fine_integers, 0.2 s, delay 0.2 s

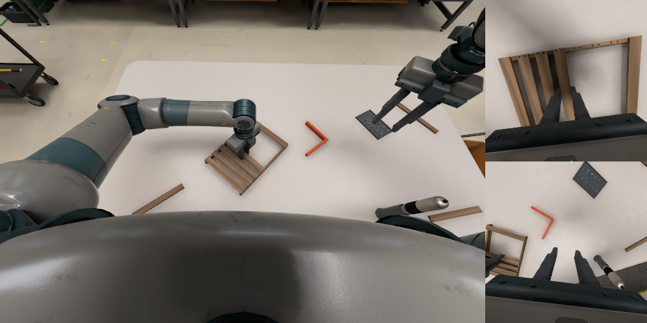R 438 -406 291, 0 0 -100, -51 -86 0, 44. L 460 4 30, 0 0 -100, 74 -67 0, 24. Base. Camera 115 -1 705, 42 1 -91, 2 -100 0
43758,-40614,29147,-30287,8262,48,4374,46048,351,2971,28665,12806,40,2439,0,0,0

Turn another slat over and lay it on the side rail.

43775,-40617,29130,-30288,8262,52,4374,46045,377,2774,28672,12825,43,2234,3,13,4
